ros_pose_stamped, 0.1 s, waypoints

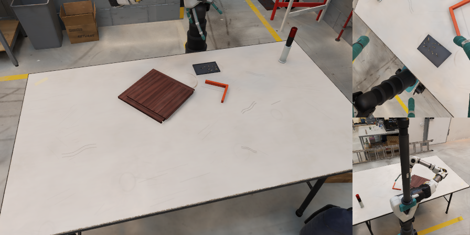R 406 -161 1053, 0 50 -87, -1 -87 -50, 175, tips 0 -96 199, 83 49 199, -83 48 199. Base. Camera 1548 -764 1783, -61 24 -76, 36 93 1
pose: {position: {x: 0.4059, y: -0.1615, z: 1.0526}, orientation: {x: -0.966, y: 0.007, z: 0.001, w: 0.259}}
gripper: {position: 0.1749}
thumb: {thumb_x: 0.0000, thumb_y: -0.0960, thumb_z: 0.1995}
index: {index_x: 0.0833, index_y: 0.0486, index_z: 0.1993}
middle: {middle_x: -0.0832, middle_y: 0.0483, middle_z: 0.1994}
base: {forward: 0.0000, left: 0.0000, turn_left: 0.000}

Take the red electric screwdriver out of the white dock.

pose: {position: {x: 0.4057, y: -0.1609, z: 1.0529}, orientation: {x: -0.966, y: 0.007, z: 0.000, w: 0.259}}
gripper: {position: 0.1744}
thumb: {thumb_x: 0.0000, thumb_y: -0.0962, thumb_z: 0.1994}
index: {index_x: 0.0832, index_y: 0.0486, index_z: 0.1994}
middle: {middle_x: -0.0831, middle_y: 0.0484, middle_z: 0.1995}
base: {forward: 0.0326, left: -0.0055, turn_left: 0.212}
